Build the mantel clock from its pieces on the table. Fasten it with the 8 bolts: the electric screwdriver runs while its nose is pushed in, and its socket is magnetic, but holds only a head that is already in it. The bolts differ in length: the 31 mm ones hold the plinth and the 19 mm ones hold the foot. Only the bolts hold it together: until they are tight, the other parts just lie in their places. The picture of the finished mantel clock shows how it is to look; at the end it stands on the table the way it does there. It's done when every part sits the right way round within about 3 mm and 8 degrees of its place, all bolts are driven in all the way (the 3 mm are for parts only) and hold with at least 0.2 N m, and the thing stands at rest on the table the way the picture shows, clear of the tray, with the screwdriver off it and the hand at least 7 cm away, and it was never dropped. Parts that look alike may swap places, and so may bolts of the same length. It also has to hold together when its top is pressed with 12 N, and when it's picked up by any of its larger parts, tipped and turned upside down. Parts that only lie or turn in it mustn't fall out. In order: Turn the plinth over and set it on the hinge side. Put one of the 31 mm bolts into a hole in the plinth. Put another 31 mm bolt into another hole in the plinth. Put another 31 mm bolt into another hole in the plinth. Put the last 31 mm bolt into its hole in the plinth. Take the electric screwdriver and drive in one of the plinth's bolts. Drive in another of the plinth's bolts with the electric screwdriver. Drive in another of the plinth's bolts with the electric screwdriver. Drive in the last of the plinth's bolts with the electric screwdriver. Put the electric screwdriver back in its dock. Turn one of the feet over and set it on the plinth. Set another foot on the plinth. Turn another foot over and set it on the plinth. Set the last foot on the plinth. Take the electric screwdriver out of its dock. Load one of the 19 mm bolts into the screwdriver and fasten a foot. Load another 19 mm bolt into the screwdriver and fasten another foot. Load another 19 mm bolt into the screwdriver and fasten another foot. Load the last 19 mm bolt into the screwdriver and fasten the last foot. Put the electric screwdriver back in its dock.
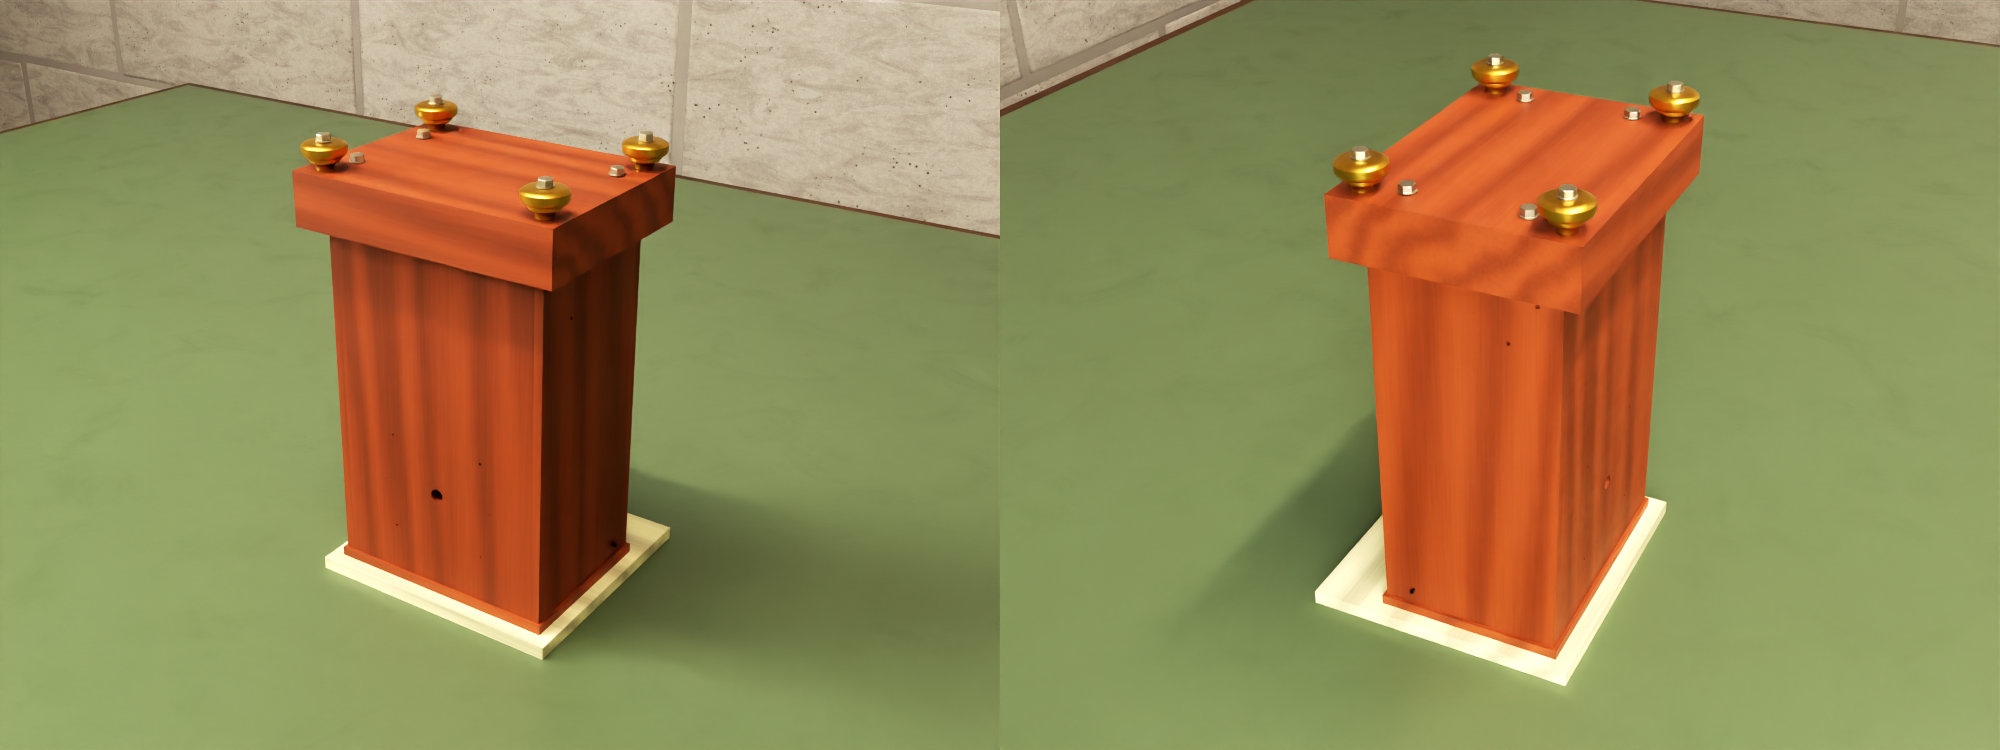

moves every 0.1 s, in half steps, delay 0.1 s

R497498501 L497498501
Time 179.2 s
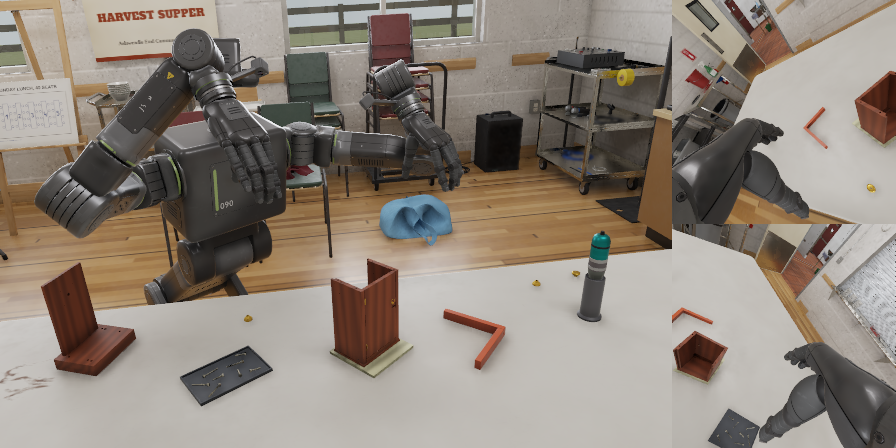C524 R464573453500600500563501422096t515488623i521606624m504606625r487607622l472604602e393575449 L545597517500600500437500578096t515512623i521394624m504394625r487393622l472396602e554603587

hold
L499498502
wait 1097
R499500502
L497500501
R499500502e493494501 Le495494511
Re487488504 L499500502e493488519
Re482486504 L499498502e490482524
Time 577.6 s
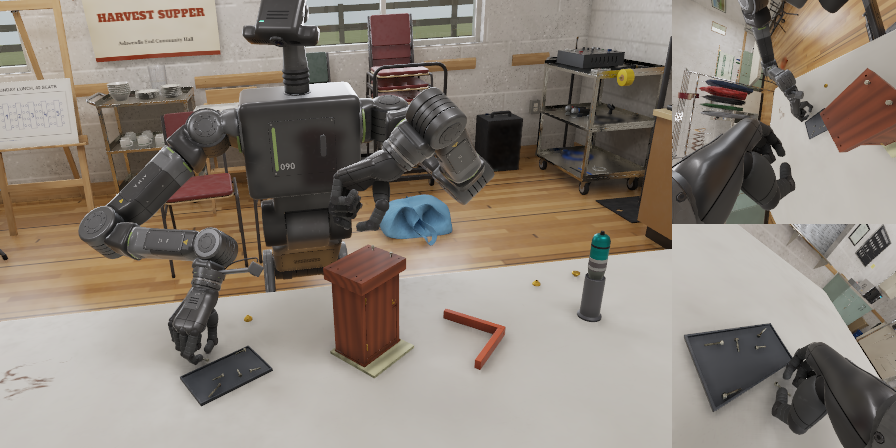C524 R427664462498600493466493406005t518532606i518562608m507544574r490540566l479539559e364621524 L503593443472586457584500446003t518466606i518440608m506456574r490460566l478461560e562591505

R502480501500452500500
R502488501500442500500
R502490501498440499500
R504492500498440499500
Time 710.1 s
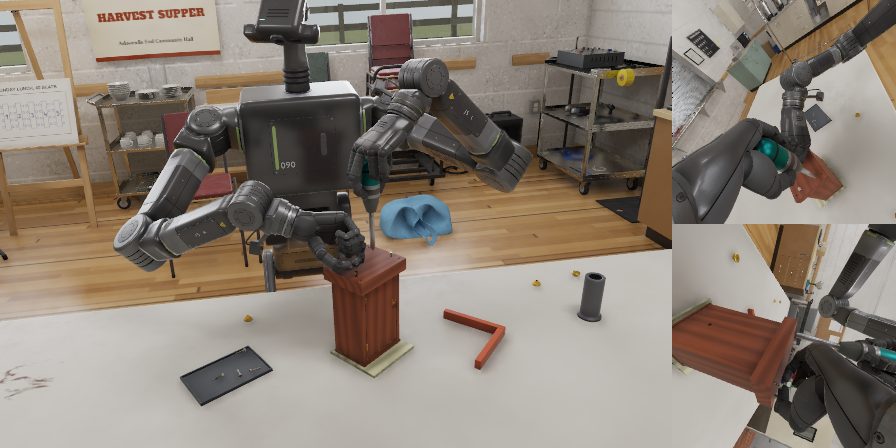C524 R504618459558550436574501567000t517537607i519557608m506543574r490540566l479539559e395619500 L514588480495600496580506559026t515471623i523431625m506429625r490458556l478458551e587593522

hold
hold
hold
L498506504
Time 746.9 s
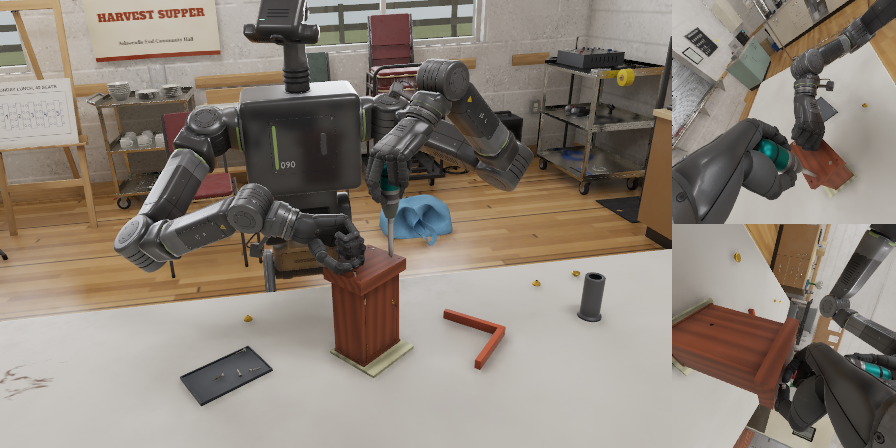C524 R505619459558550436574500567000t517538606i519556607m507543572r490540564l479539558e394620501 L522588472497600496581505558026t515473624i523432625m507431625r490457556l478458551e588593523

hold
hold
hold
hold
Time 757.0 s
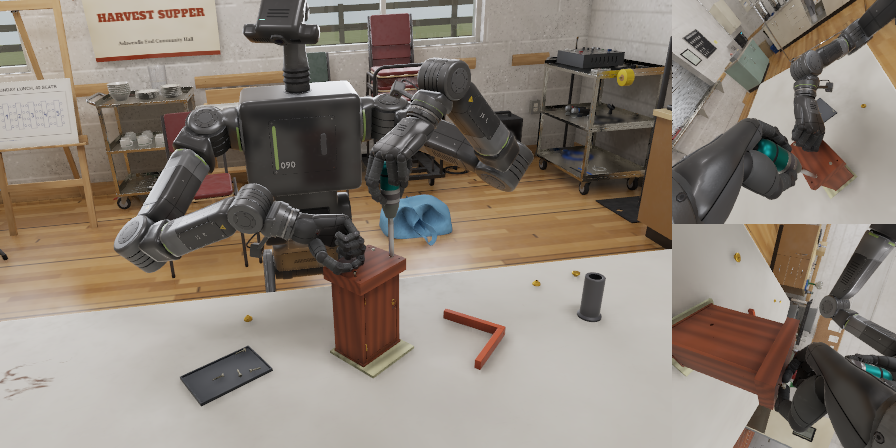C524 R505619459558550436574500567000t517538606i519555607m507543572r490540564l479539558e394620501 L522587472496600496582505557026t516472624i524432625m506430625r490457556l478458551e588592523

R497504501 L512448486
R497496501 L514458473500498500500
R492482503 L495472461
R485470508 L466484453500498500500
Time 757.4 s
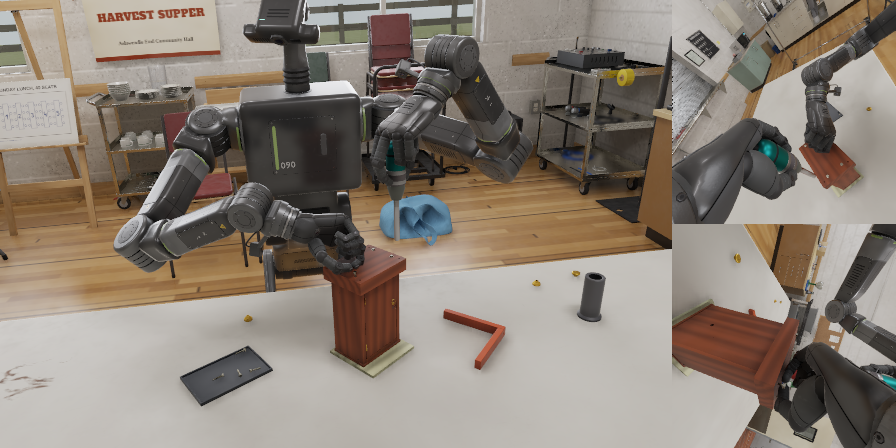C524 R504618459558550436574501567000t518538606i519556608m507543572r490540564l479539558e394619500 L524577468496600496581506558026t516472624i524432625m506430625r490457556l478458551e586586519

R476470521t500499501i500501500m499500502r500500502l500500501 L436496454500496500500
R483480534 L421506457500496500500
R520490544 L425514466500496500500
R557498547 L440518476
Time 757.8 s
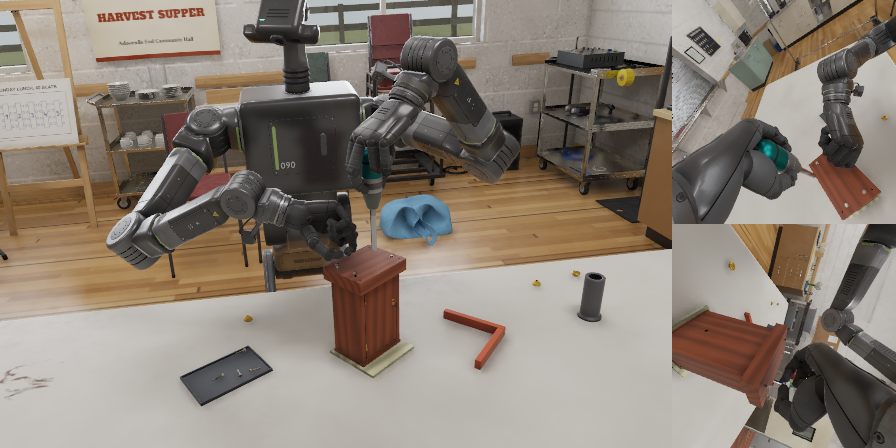C524 R503613465558550436574501567000t518537607i519557608m506543574r490540566l479539559e392618500 L509578457496600497580505560026t516472624i524432625m506430625r490457556l478458551e573583510

R573506542502500501500 L468524488
R565512531 L488526496
R544516520 L496518503
R521518511 L498508504
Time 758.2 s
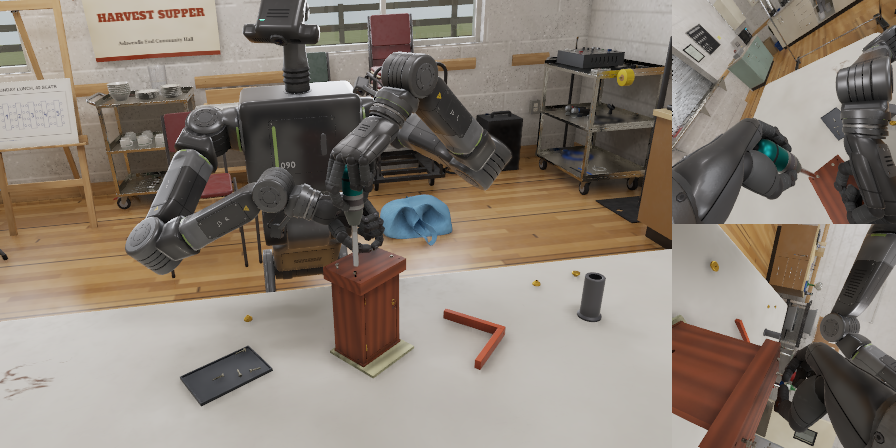C524 R515615471558551436574500567000t518537607i519557608m506543574r490540566l479539559e401620498 L504584455496600497580505560026t516472624i524432625m506430625r490457556l478458551e571585509

R504516505
R498510504
R499504502
hold
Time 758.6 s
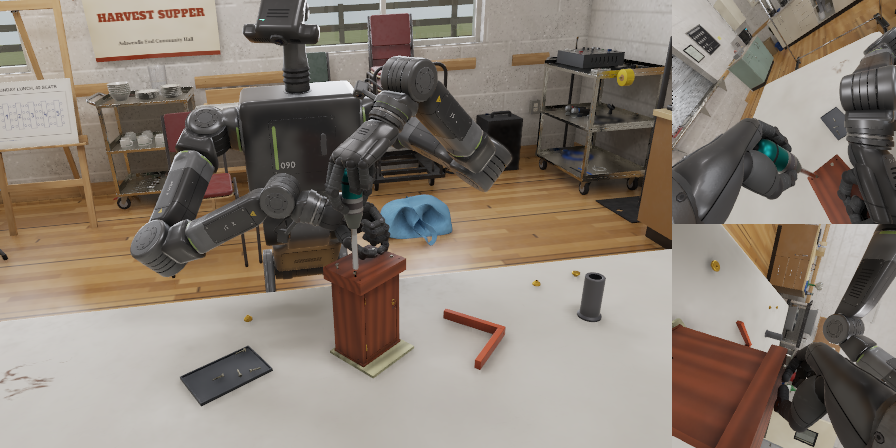C524 R517618472558551436574500567000t518537607i519557608m506543574r490540566l479539559e403622499 L504584455496600497580505560026t516472624i524432625m506430625r490457556l478458551e571586509

hold
R499498502
hold
R499500502i499500500
R499504502
R499508502t500500499
R499510502
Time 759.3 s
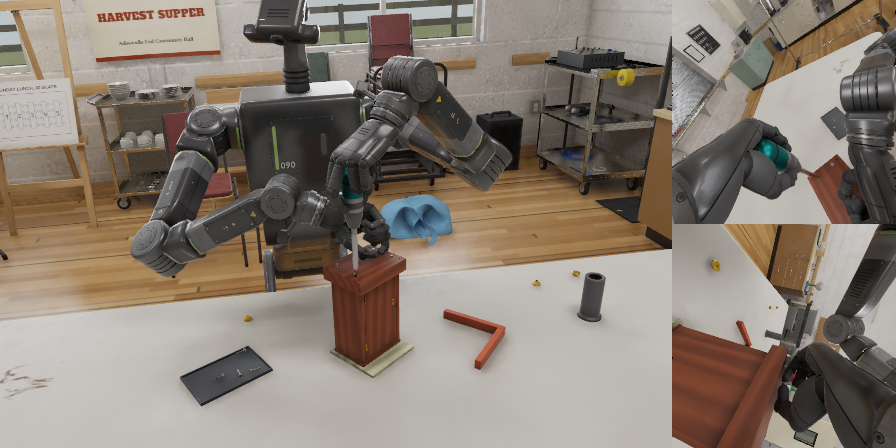C524 R517619472558551436574500567000t517537606i518557608m506543574r490540566l479539559e403622499 L504584455496600497580505560026t516472624i524432625m506430625r490457556l478458551e571586509

Rt501500500
R499510502
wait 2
Ri499500501
R498510504
hold
R499512502e494496499
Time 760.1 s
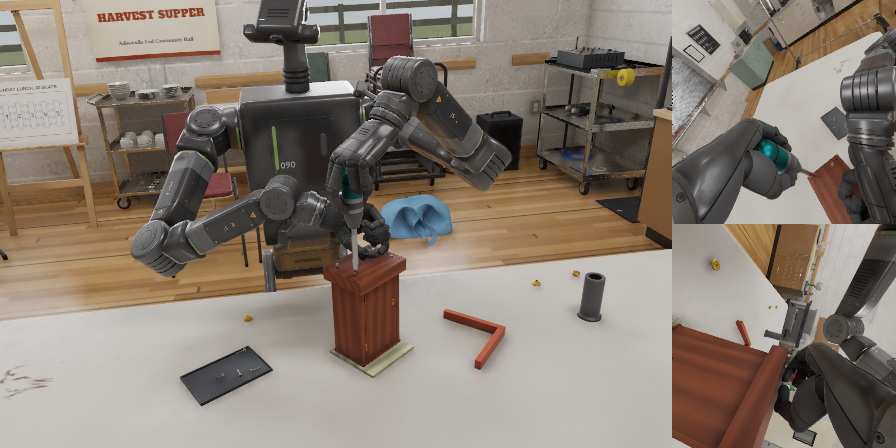C524 R517619472558550436574500567000t517537606i518557608m506543574r490540566l479539559e403622499 L504584455496600497580505560026t516472624i524432625m506430625r490457556l478458551e571586509

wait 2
Rt502501501
Ri500500502
hold
L499496502
hold
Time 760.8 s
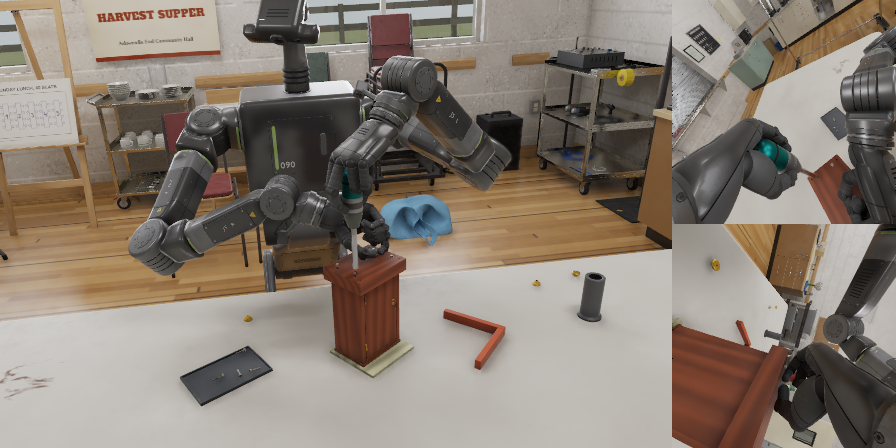C524 R517619472558550436574500567000t517537607i519557608m506543574r490540566l479539559e403621499 L504584455496600497580505560026t516472624i524432625m506430625r490457556l478458551e571586509

R500512500t502500500i499500501
hold
hold
hold
hold
hold
Ri499500500
hold
hold
R499510502
Rt503500500
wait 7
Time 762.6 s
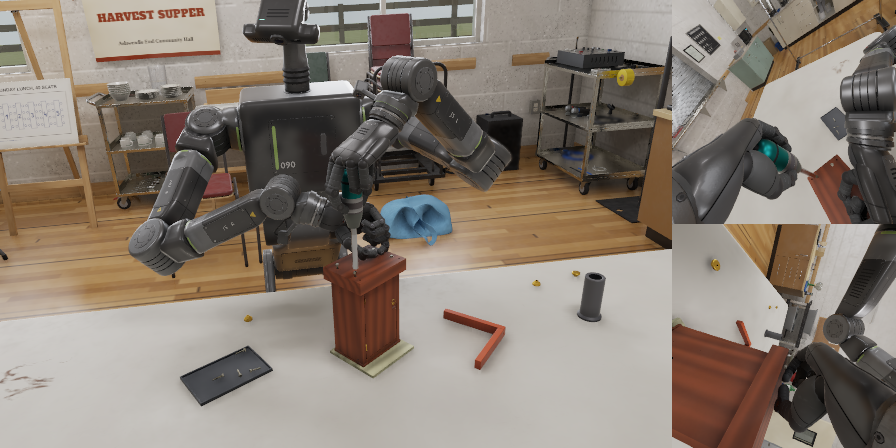C524 R517619472558550436574500567000t517537606i518557608m506543574r490540566l479539559e403621499 L504584455496600497580505560026t516472624i524432625m506430625r490457556l478458551e571586509

hold
Rt503500501
R499512502
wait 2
Rt503499501
hold
Ri500500501
hold
L498500504
L497504505
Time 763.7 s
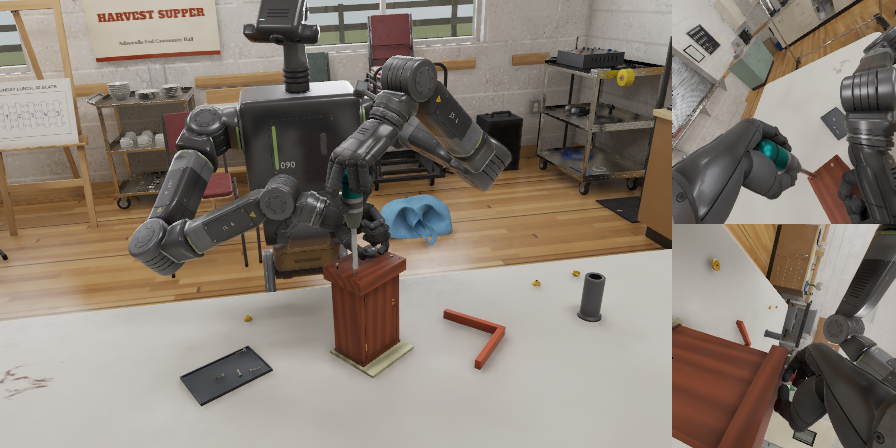C524 R517619472558550436574500567000t517537606i519557608m506543574r490540566l479539559e403621499 L504584455496600497580505560026t516472624i524432625m506430625r490457556l478458551e571586509

L499506506
L500502504
hold
hold
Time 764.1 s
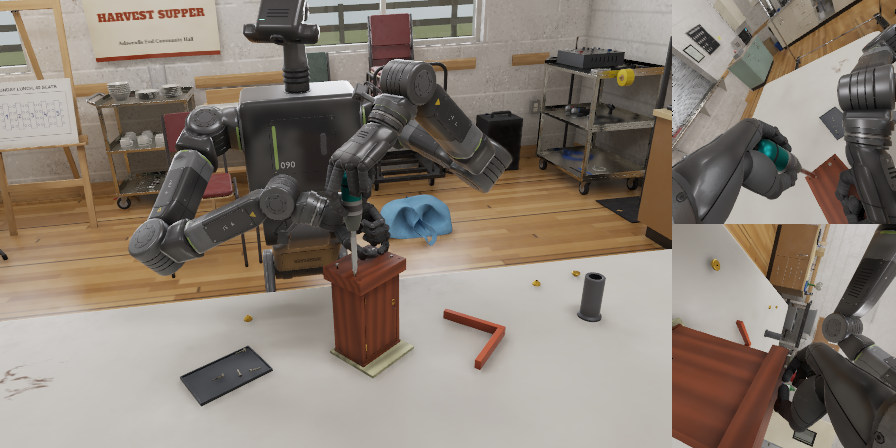C524 R517619472558550436574500567000t517537606i519557608m506543574r490540566l479539559e403621499 L504586455496600497580505560026t516472624i524432625m506430625r490457556l478458551e572587509

hold
Ri499501501
Rt503500500
hold
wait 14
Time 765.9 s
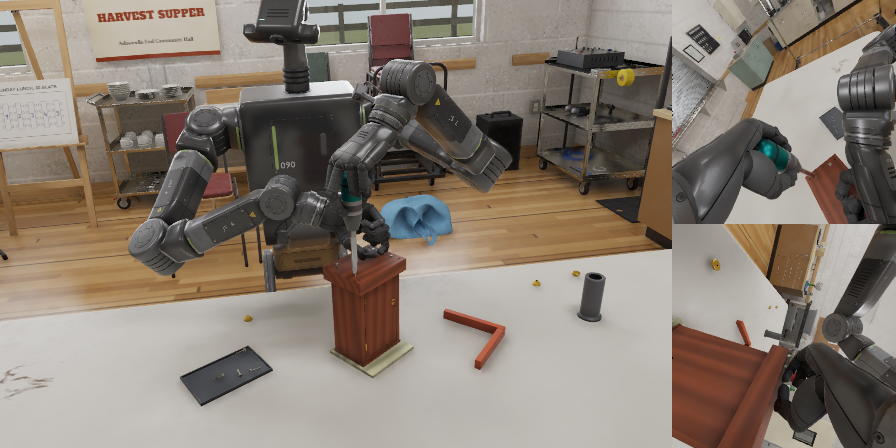C524 R517619472558550436574500567000t518537606i518557608m506543574r490540566l479539559e403621499 L504586455496600497580505560026t516472624i524432625m506430625r490457556l478458551e572587509

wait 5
L499498502
L499502502
L499506502
L499506502
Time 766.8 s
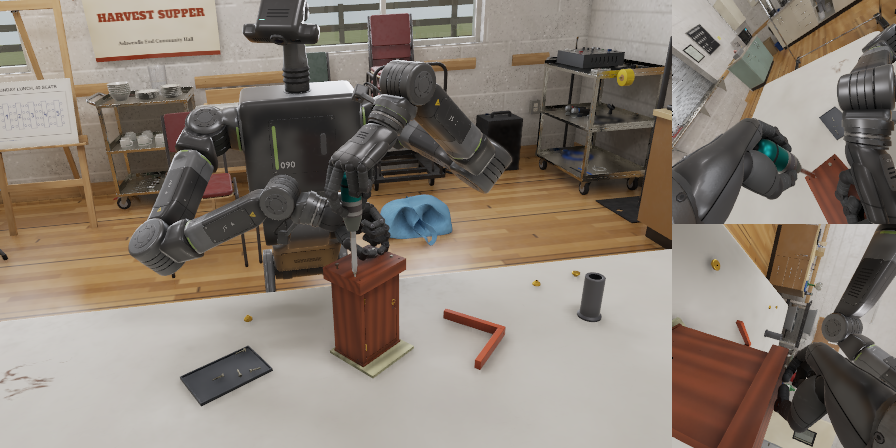C524 R517619472558550436574500567000t518537606i518557608m506543574r490540566l479539559e403621499 L504587455496600497580505560026t516472624i524432625m506430625r490457556l478458551e572588510

L499508502
hold
L502508501
L502508501
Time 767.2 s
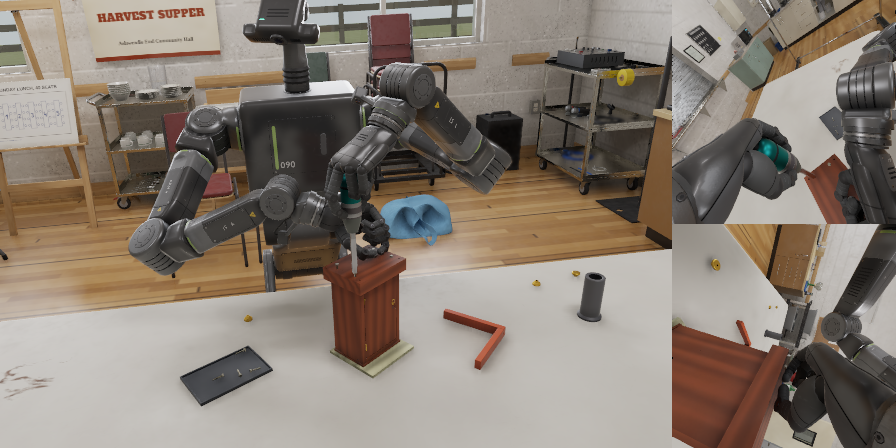C524 R517619472558550436574500567000t518537606i518557608m506543574r490540566l479539559e403621499 L504587456496600496580506560026t516472624i524432625m506430625r490457556l478458551e572588510

L500508500
L500508500
L500508500501502498500
hold
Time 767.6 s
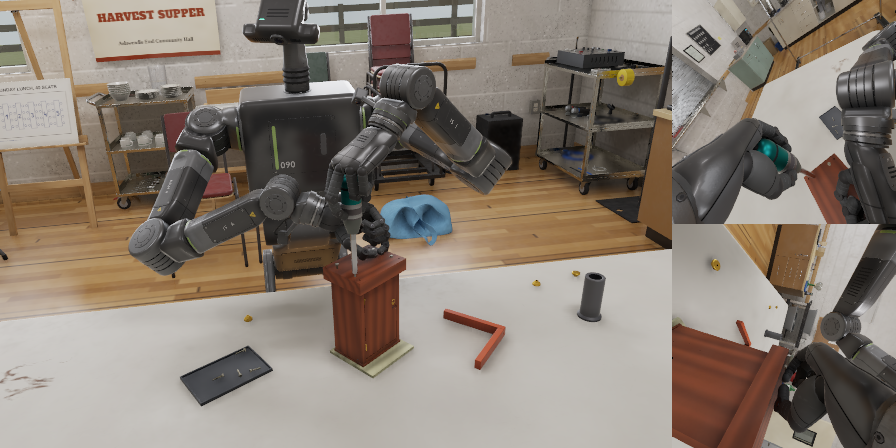C524 R517619472558550436574500567000t518537606i518557608m506543574r490540566l479539559e403621499 L504588456496600496580506560026t516472624i524432625m506430625r490457556l478458551e572589510

L499506502
hold
hold
hold
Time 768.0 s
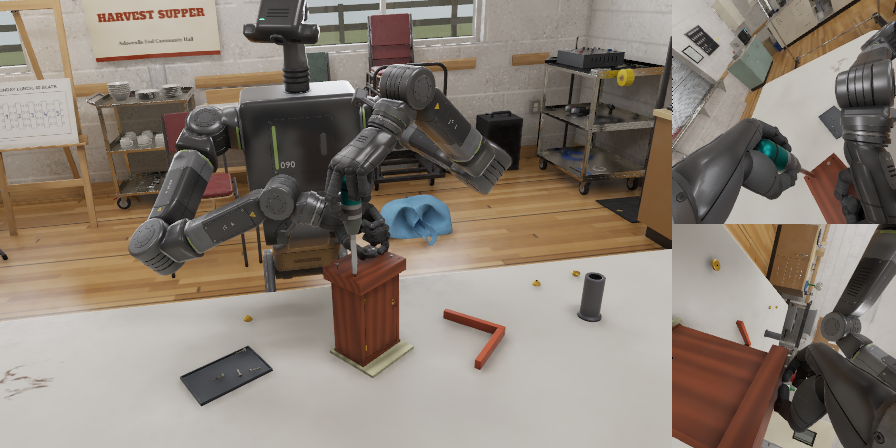C524 R517619472558550436574500567000t518537606i518557608m506543574r490540566l479539559e403621499 L504588456496600496580505559026t516472624i524432625m506430625r490457556l478458551e572589510

hold
hold
hold
Rt502500501
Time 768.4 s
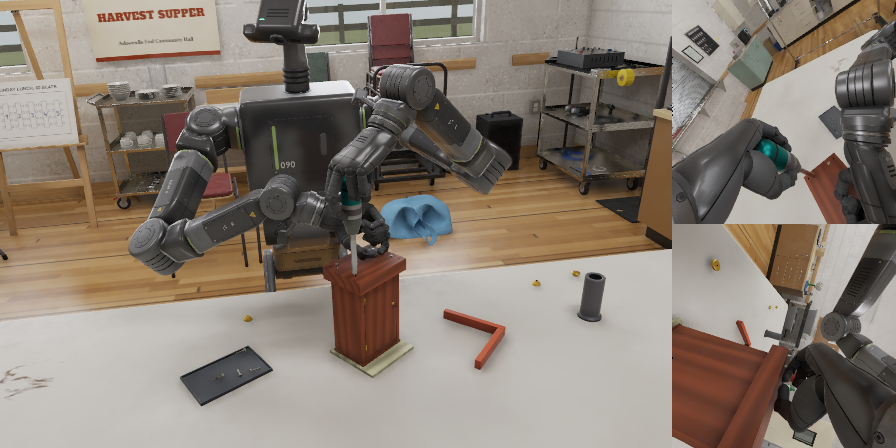C524 R517619472558550436574500567000t518537606i518557608m506543574r490540566l479539559e403621499 L504588456496600496580505559026t516472624i524432625m506430625r490457556l478458551e572589510

hold
hold
L500506500
hold
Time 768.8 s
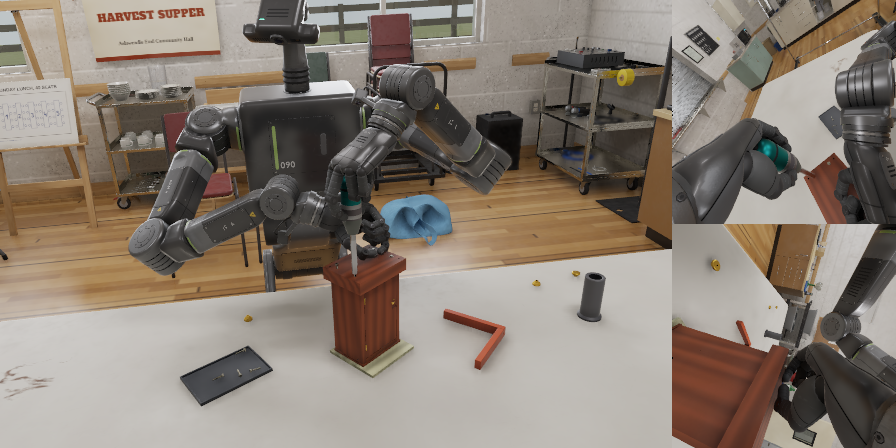C524 R517619472558550436574500567000t518538606i518557608m506543574r490540566l479539559e403621499 L504588456496600496580505559026t516472624i524432625m506430625r490457556l478458551e572589510

Rt502499500
hold
L500506500500502500500
hold
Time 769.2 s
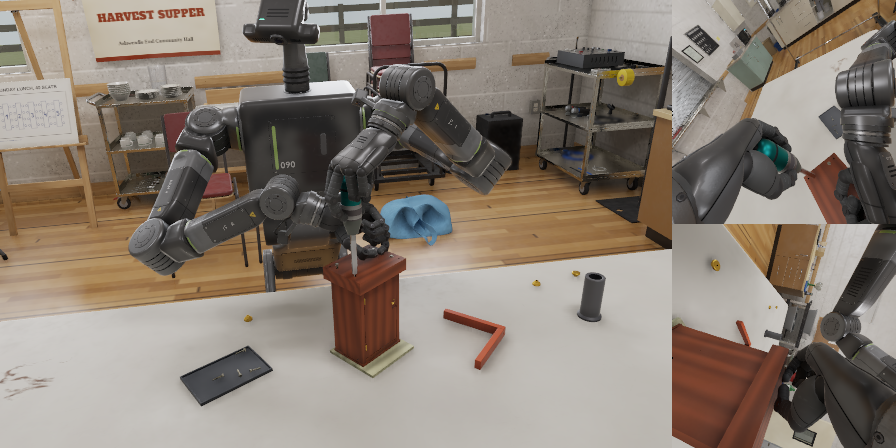C524 R517619472558550436574500567000t518537606i518557608m506543574r490540566l479539559e403621499 L504588456496600496580505559026t516472624i524432625m506430625r490457556l478458551e572589510

L502508501
hold
Rt502500501
Ri500501500 L499506502
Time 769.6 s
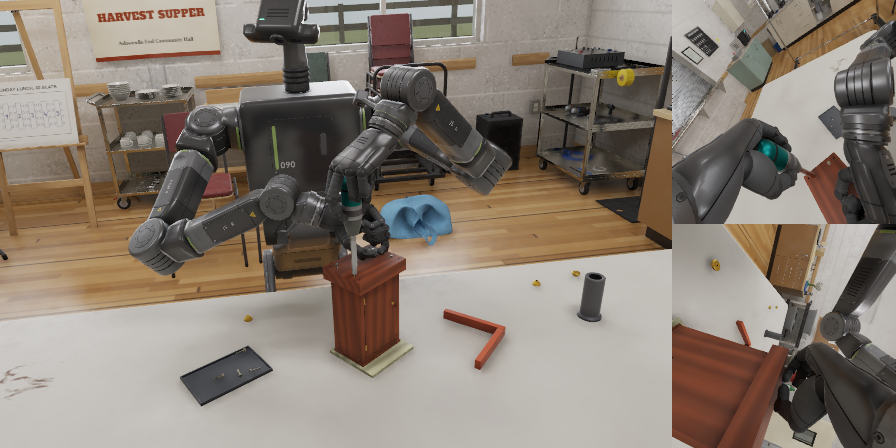C524 R517619472558550436574500567000t518537605i518557608m506543574r490540566l479539559e403621499 L504588456496600496581506559026t516472624i524432625m506430625r490457556l478458551e572589510

hold
hold
R499510502i500500501 L500506500
hold
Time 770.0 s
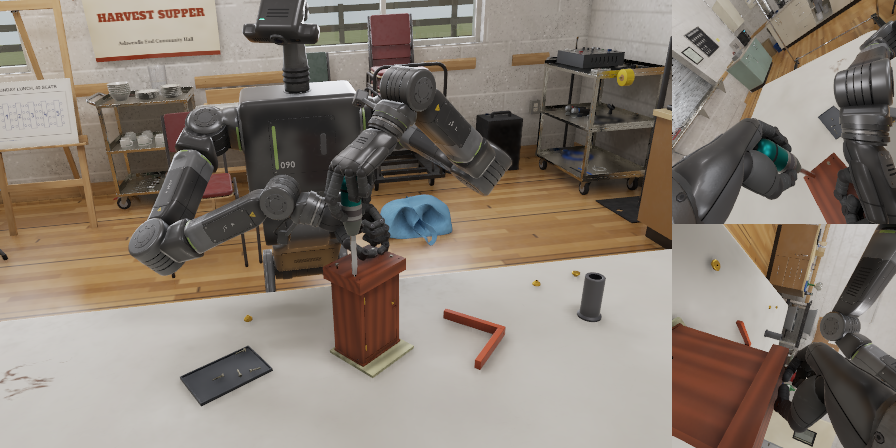C524 R517619472558550436574500567000t518538605i518557608m506543574r490540566l479539559e403621499 L504588456496600496581506559026t516472624i524432625m506430625r490457556l478458551e572589510

hold
L500506500500502500500
R500514500
Rt501499501
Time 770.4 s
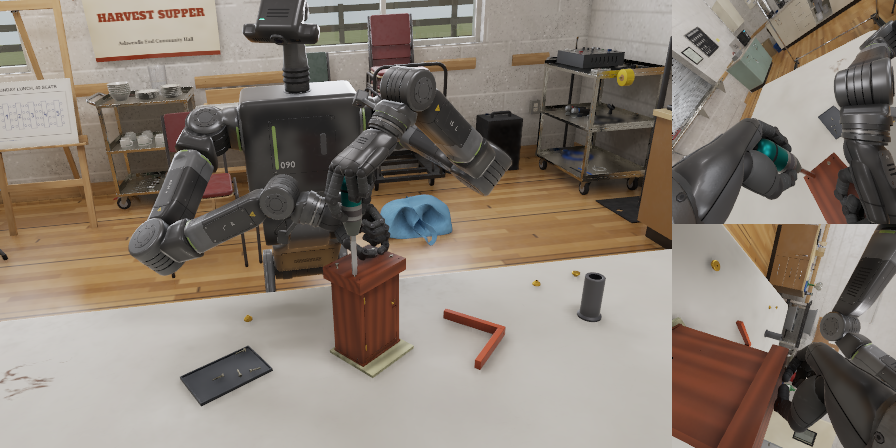C524 R517619472558550436574500567000t518538606i519557608m506543574r490540566l479539559e403621499 L504588456496600496581506558026t516472624i524432625m506430625r490457556l478458551e572589510

R500512500
hold
hold
Ri500500501 L500506500
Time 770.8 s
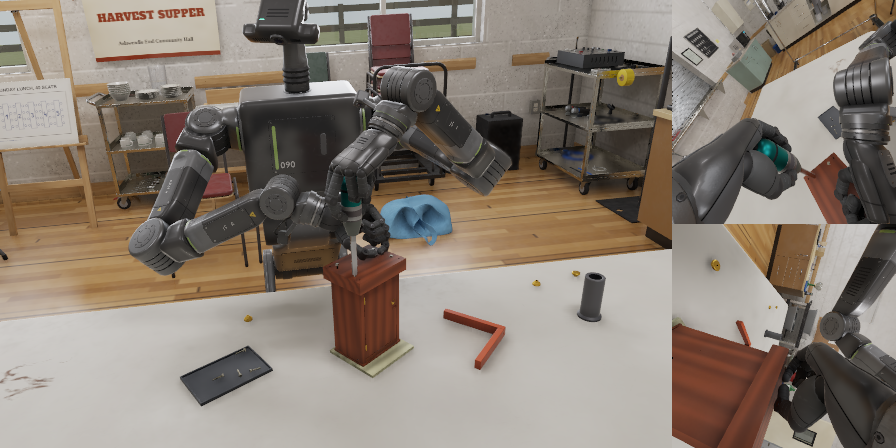C524 R517619472558550436574500567000t518538606i518557608m506543574r490540566l479539559e403621499 L504588456496600496581506558026t516472624i524432625m506430625r490457556l478458551e572589510

hold
L500506500501502498500
hold
L500506500
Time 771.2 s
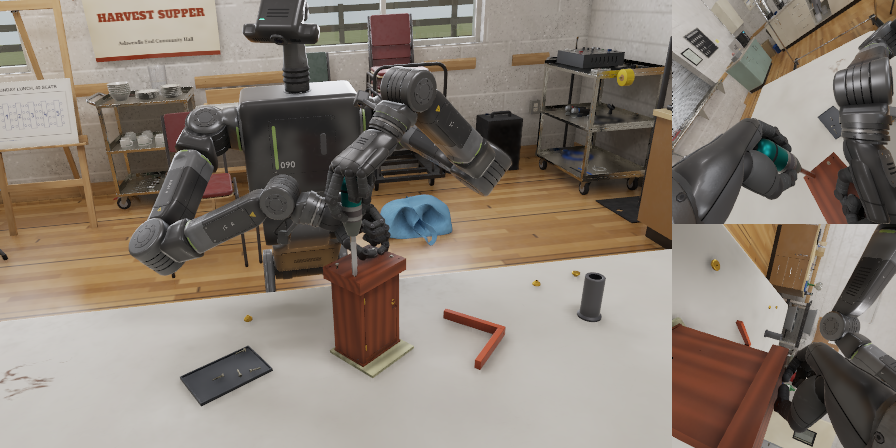C524 R517619472558550436574500567000t518537606i519557608m506543574r490540566l479539559e403621499 L504589456496600496581506558026t516472624i524432625m506430625r490457556l478458551e572589510

R499512502
hold
hold
hold
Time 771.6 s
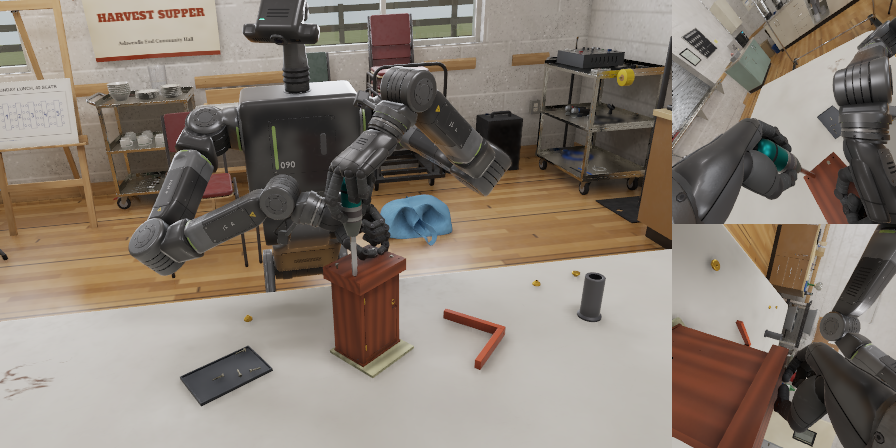C524 R517619472558550436574500567000t518537606i519557608m506543574r490540566l479539559e403621499 L504589456496600496582505557026t516472624i524432625m506430625r490457556l478458551e572589510

Li498510497
L502508501t501473490
L502508501502502501500
L500506500
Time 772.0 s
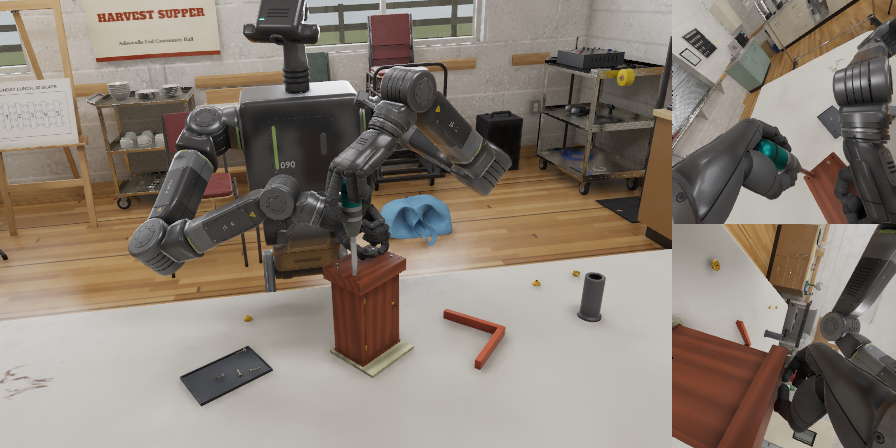C524 R517619472558550436574500567000t518537606i519557608m506543574r490540566l479539559e403621499 L504589456496600496582505557026t516472624i523432625m506430625r490457556l478458551e572589510

hold
hold
hold
L500508500
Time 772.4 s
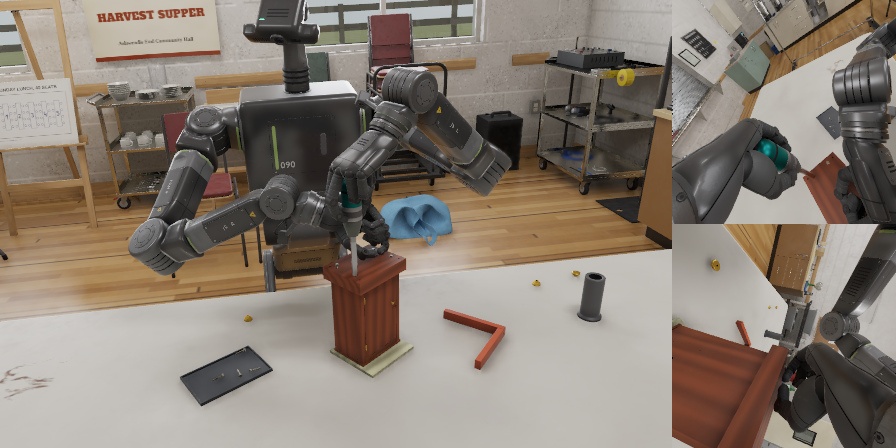C524 R517619472558550436574500567000t518537606i519557608m506543574r490540566l479539559e403621499 L504589456495600497582506557026t516472624i523432625m506430625r490457556l478458551e572590510

hold
hold
Ri499500500
hold
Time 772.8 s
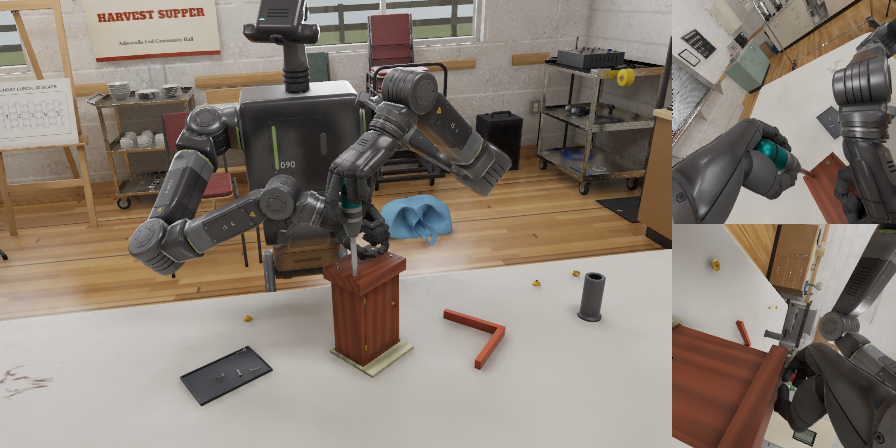C524 R517619472558550436574500567000t518537606i519557608m506543574r490540566l479539559e403621499 L504589456495600497582506557026t516472624i523432625m506430625r490457556l478458551e572590510

L500506500501502498500
hold
L499506502
hold
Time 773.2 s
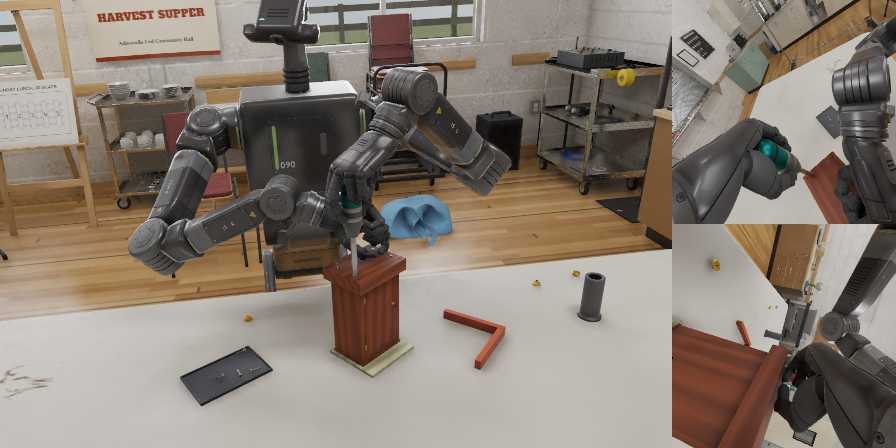C524 R517619472558550436574500567000t518537606i518557608m506543574r490540566l479539559e403621499 L504589456496600497583505556026t516472624i523432625m506430625r490457556l478458551e572590510

Rt501499501
L500508500
hold
hold
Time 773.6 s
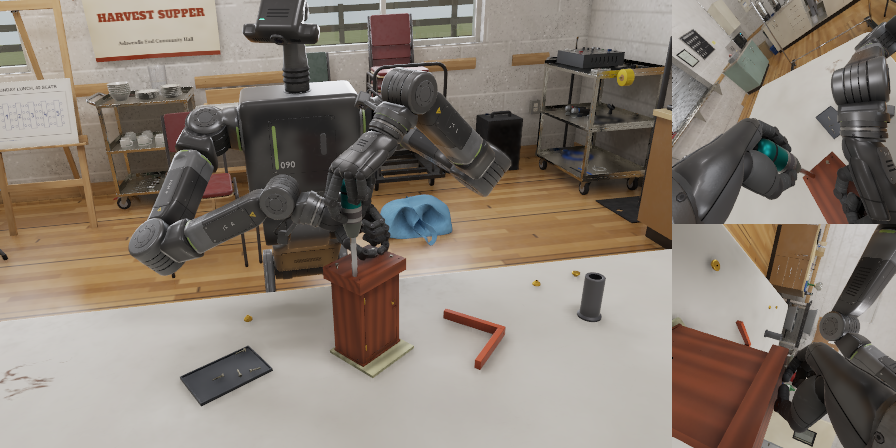C524 R517619472558550436574500567000t518537606i518557608m506543574r490540566l479539559e403621499 L504589456496600497583505556026t516472624i523432625m506430625r490457556l478458551e572590510

L501506503500502500500t491477491m500515494
Lt491476491
Lt490476491i499510498
Li499509498
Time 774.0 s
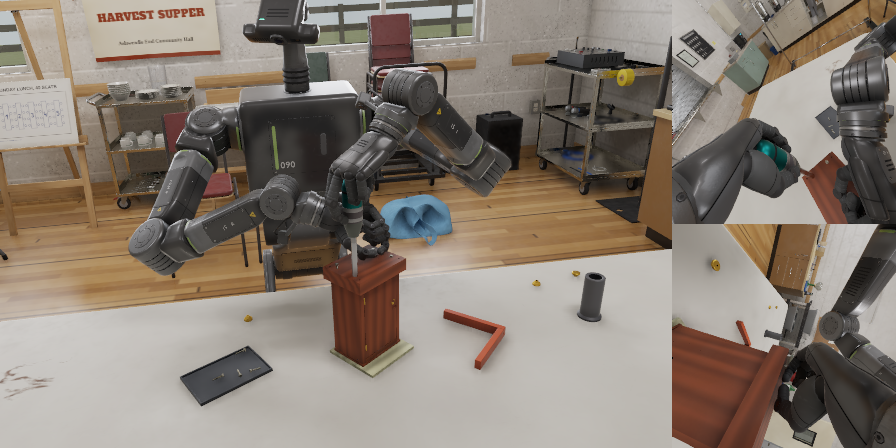C524 R517619472558550436574500567000t518537606i518557608m506543574r490540566l479539559e403621499 L504589456495600497583506556023t522470623i523433624m506431624r490457556l478458551e572590510

L501506498t491476491
Lt489476491m501516494
L501508498499502497500
Lt488477491
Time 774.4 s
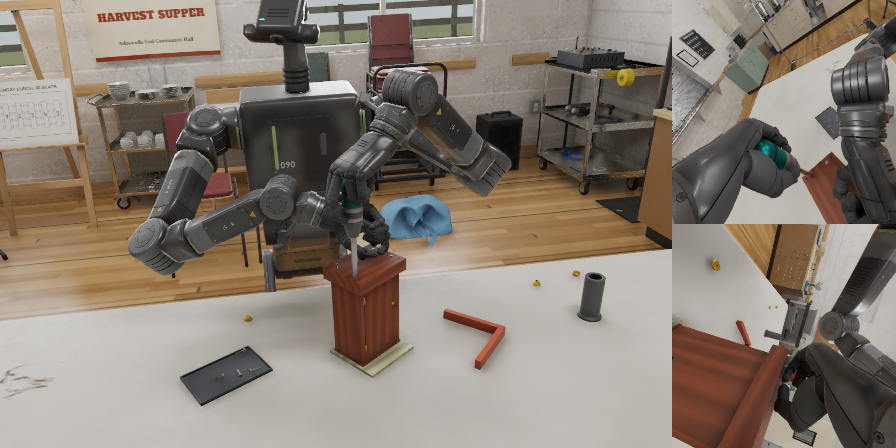C524 R517619472558550436574500567000t517537606i518557608m506543574r490540566l479539559e403621499 L504589456495600497583506556023t522470623i523433625m506430625r490457556l478458551e572590510

Ri500499501 L500506500t488476490
L500498500500500500500t486479491m500517493
Lt484480491i499510497
Li499508498
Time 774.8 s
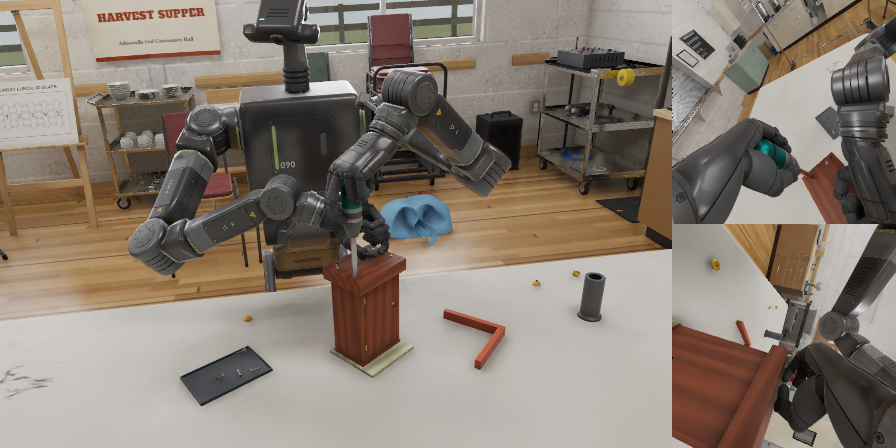C524 R517619472558550436574500567000t517537606i518556608m506543574r490540566l479539559e403621499 L503589456495600498583506556022t521469623i523434625m506430625r490457556l478458551e572590510

Lt487477490i500507498
Rt501500500
Lt487476490i499506498
hold
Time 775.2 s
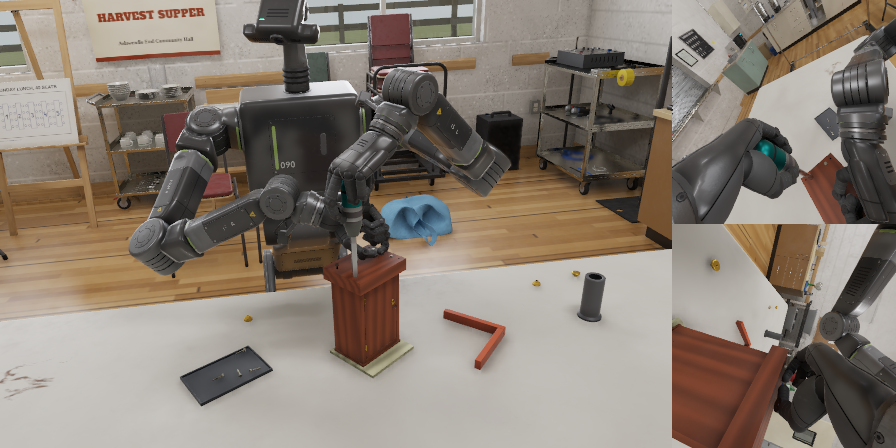C524 R517619472558550436574500567000t517537606i518556608m506543574r490540566l479539559e403621499 L503589456494600499583505556022t520470623i524435625m507430625r490457556l478458551e571590510

Lt487476490
Ri499500500 Li499505499
hold
Ri500501500
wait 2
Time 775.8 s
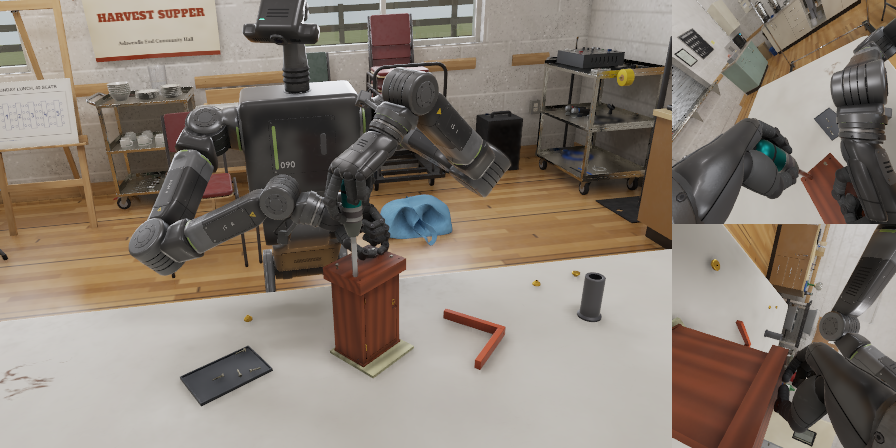C524 R517619472558550436574500567000t517537606i518557608m506543574r490540566l479539559e403621499 L503589456494600499583505556023t519470623i524435625m507430625r490457556l478458551e571590510

Rt501500500
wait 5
Rt501501501
hold
hold
hold
Rt501500500
hold
Ri500499500
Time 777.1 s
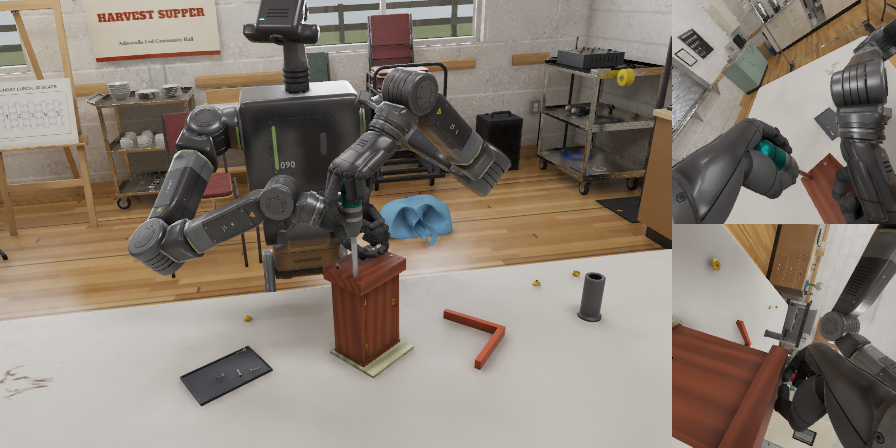C524 R517619472558550436574500567000t517538606i518557608m506543574r490540566l479539559e403621499 L503589456494600499583505556023t519470623i524435625m507430625r490457556l478458551e571590510

hold
Rt501499500
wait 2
L504500497
Ri499500501
L503500495
L502502496t496486496i500503499m500510497
Lt498498500i500501500m500502500
Lt500501500i500499500m500499500
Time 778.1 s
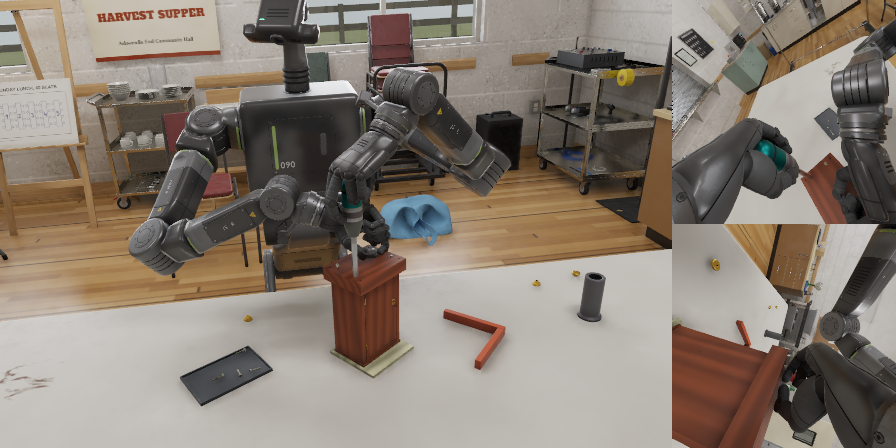C524 R517619472558550436574500567000t517537606i519556608m506543574r490540566l479539559e403621499 L503589456494600499583505556023t519470623i524435625m507430625r490457556l478458551e571590510

Lt499501500i499498500m500499500
Lt498501500m500499500
Rt501500501 Lm500499500
Lt498503500i500497500m500497500
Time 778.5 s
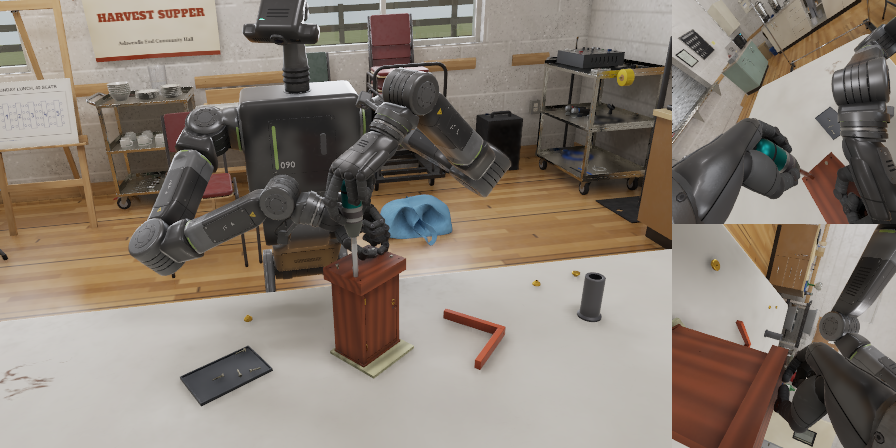C524 R517619472558550436574500567000t517537606i519556608m506543574r490540566l479539559e403621499 L504589455495600498583506556028t520473624i524432625m507428625r490457556l478458551e571590510

Li500497500m500497500
Ri499501501 Lt498503500i500497500m500498500
Lt499501500i500499500m500501500
L500498500t499504500i500497500m500501500r500501502l500501503
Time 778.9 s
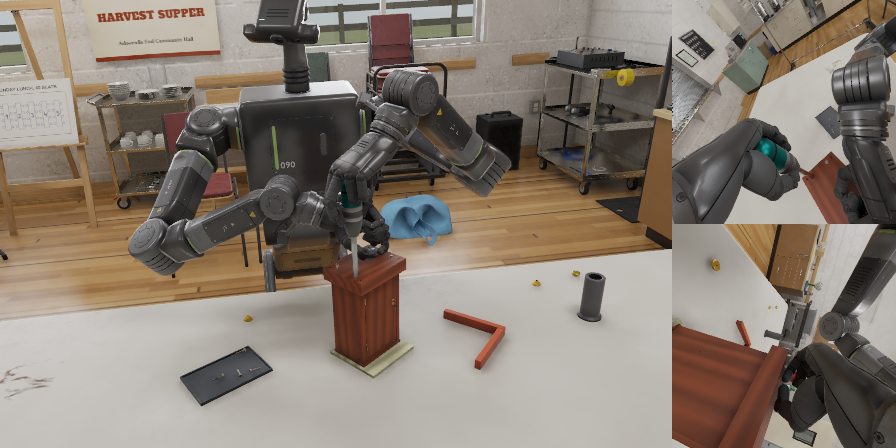C524 R517619472558550436574500567000t517537606i518557608m506543574r490540566l479539559e403621499 L504590455495600497583505556033t519475624i524429625m507425625r490457556l478458551e572590510

L503496499498496499500t498504500m499501500r500502506
L503496499497492496500r500501505l501502506
L503496499497492496500t498502500i500499500r500501503l500501503
L500496500499494497500r500502504l500500503
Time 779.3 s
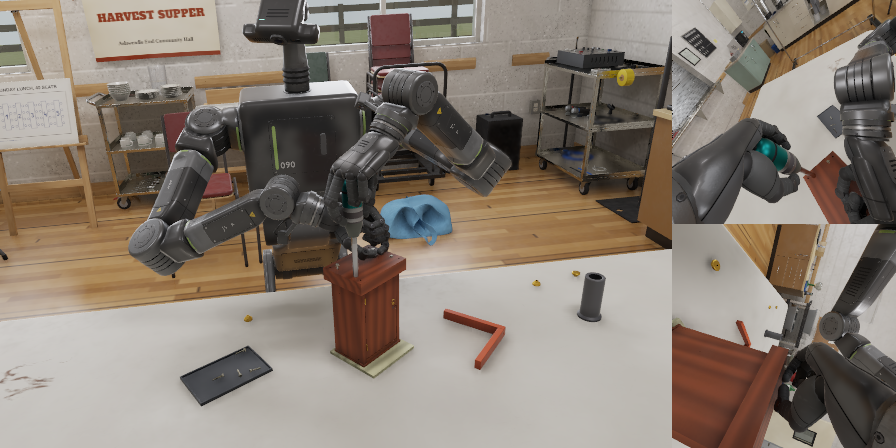C524 R517619472558550436574500567000t517538606i518557608m506543574r490540566l479539559e403621499 L504589455496600496581505558038t517479624i524427625m506426625r490459560l478459554e572589510

L500496500i500499500l500500502
hold
Rt502500500 Lr500500502
Ll501501502
